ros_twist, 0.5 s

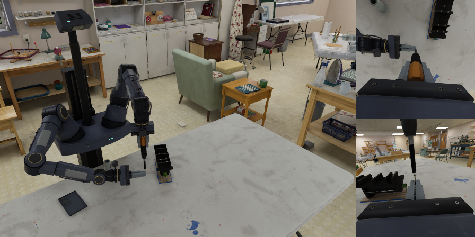R 582 70 129, 43 90 -6, 90 -43 0, 2. L 587 78 317, -1 0 -100, 43 90 0, 28. Base. Camera 1550 -423 1081, -70 52 -50, 59 81 1

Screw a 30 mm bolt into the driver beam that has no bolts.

right_twist: {linear: {x: 0.000, y: 0.000, z: 0.000}, angular: {x: 0.00, y: 0.00, z: 0.00}}
right_gripper: {position: 0.000}
left_twist: {linear: {x: 0.000, y: 0.000, z: -0.010}, angular: {x: 0.00, y: 0.00, z: 0.07}}
left_gripper: {position: 0.000}
cmd_vel: {linear: {x: 0.000, y: 0.000}, angular: {z: 0.000}}
